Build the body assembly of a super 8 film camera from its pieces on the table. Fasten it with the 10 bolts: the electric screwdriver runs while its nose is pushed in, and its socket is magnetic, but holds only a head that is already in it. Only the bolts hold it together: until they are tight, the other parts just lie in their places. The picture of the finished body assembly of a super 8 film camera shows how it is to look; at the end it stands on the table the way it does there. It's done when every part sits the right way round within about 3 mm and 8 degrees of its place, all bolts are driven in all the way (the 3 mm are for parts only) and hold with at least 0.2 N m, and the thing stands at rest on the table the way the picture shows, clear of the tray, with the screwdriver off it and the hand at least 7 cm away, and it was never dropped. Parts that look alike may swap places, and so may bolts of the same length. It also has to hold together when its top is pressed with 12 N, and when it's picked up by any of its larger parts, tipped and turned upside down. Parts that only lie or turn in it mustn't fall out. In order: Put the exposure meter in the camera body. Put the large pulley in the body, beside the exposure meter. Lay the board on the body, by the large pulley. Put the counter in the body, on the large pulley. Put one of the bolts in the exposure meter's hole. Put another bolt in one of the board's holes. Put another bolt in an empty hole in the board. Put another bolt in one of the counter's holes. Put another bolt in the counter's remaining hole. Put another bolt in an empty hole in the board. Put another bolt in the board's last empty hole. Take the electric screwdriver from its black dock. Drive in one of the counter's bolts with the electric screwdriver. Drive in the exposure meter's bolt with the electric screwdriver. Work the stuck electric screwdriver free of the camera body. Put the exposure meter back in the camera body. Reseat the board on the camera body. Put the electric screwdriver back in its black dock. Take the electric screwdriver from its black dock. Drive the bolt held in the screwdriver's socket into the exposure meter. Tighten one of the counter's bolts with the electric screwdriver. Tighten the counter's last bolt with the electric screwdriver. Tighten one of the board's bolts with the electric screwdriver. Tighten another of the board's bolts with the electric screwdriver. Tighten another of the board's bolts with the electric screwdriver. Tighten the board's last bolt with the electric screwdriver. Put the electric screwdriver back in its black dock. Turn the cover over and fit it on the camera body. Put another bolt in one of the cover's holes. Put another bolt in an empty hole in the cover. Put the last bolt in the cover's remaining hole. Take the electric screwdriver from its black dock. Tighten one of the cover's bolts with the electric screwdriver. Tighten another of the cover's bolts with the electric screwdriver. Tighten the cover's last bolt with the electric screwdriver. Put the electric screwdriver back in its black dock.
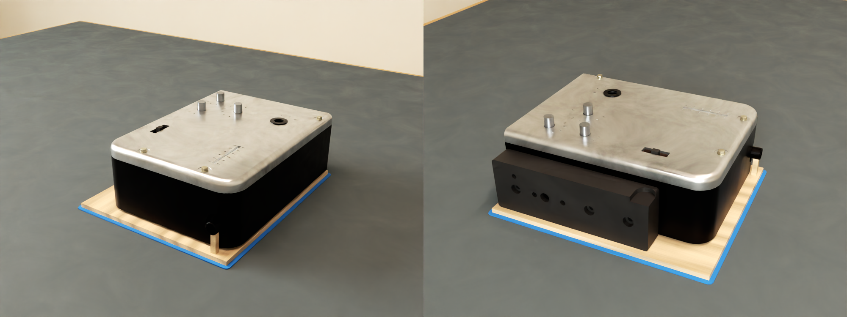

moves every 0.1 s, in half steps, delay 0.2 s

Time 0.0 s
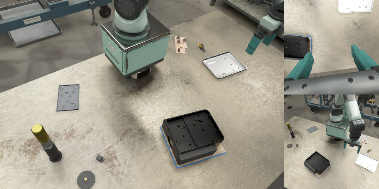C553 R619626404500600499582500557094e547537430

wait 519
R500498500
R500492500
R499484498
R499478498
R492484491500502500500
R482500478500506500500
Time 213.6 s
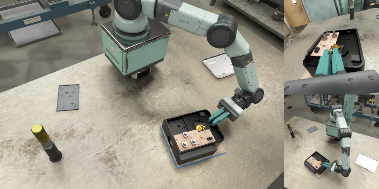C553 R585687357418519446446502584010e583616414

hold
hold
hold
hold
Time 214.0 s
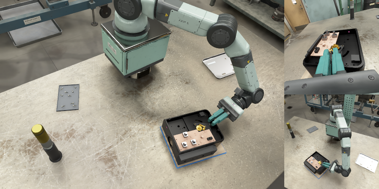C553 R585687357418519446446502584010e583616414

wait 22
R500498500
R500494500
R500488500
R502480499499502498500
R504476495496502493505
R510474486487504482500
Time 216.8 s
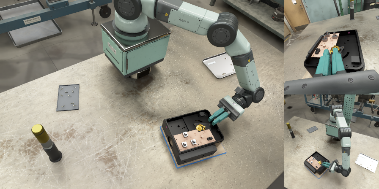C553 R585685357418519446446502584010e583615414

R520474478475508471500
R525470473464514457500
R529466468456518447497
R528468469454522444500
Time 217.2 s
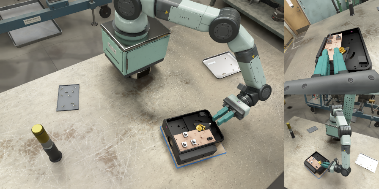C553 R588679353419525447452522585015e583610413

R525474473452526442500
R520476476454530441500
R515480479455532443500
R511484484456534445500
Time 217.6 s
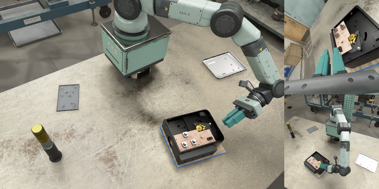C553 R594673347424541450485565575012e582603412

R509488488458536444500
R505492492459540445500
R501498497460544447500
R497502499462546446500
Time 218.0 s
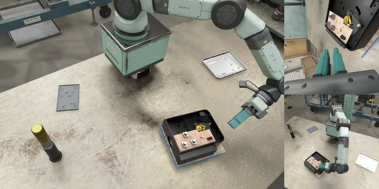C553 R596669343432556453533581548012e579594410

R493504504466546448500
R489508509466550448500
R487514513468554449500
R483518518471556450500
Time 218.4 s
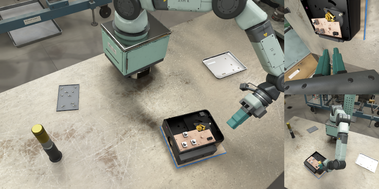C553 R594670344441569458573568507012e577585411

R479520523472558451500
R475524527473558453500
R471528530477560455500e486462511
R471530532482556459500
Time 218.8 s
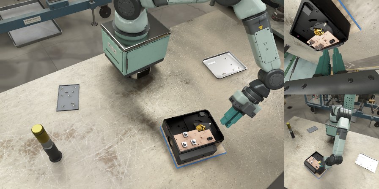C553 R590674348452580464586534461012e575576414

R473528529485550465500
R480522522490536476500
R487516513494522487500
R495512508499508494500
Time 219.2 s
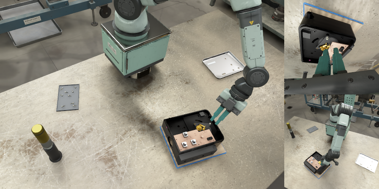C553 R584680354463588470569504428012e573569417

R498512501
R500508500
R500504500
hold
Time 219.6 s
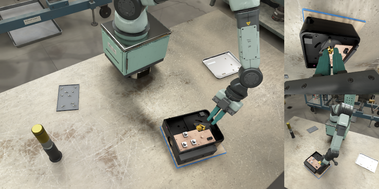C553 R583683355465589471565500424012e573569417

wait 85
R500502500
R500504500500500496500
R498508501499500491500
R497510499499500487500
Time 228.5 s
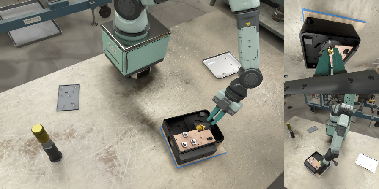C553 R583683355466589471565500424012e573569417

R499514498499500487500
R499518498498500489500
R500520500
R500516500
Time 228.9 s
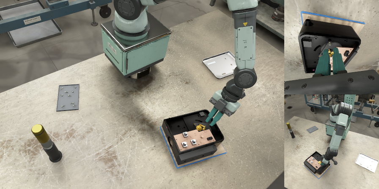C553 R583685355473591470565494424012e572568416

R500510500
R500508500
hold
hold
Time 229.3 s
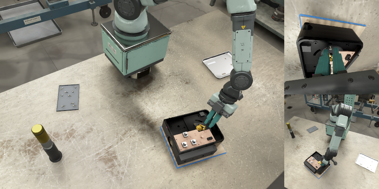C553 R583689355475592470565493424012e573570415

hold
R500500500500500500488
hold
hold
hold
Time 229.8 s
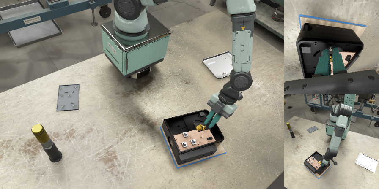C553 R583689355475592469565493424007e573570415

hold
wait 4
Re521514530
hold
R501500502500500500500
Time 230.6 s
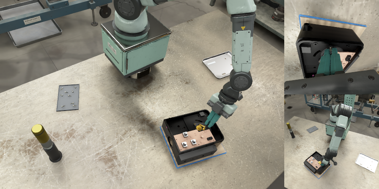C553 R583689355475592470564493424006e574571418

hold
R500500500
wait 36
R500500500500500504500
R501498502502500511500
